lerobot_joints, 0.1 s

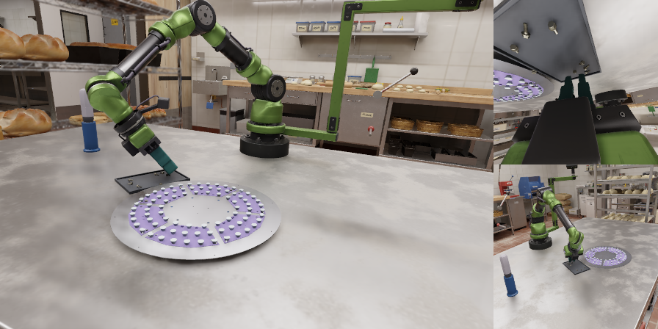R joints 29 52 10 79 -28 102 -14, 371 -118 30, -46 39 -80, -64 -77 0, 13. Camera 933 319 263, -88 -36 -30, -39 92 5
{"j1.pos": 29.4, "j2.pos": 52.1, "j3.pos": 9.9, "j4.pos": 79.2, "j5.pos": -28.2, "j6.pos": 101.7, "j7.pos": -13.9, "grip.pos": 14}

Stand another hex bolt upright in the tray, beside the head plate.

{"j1.pos": 29.4, "j2.pos": 52.6, "j3.pos": 9.8, "j4.pos": 79.1, "j5.pos": -28.0, "j6.pos": 101.1, "j7.pos": -13.7, "grip.pos": 14}
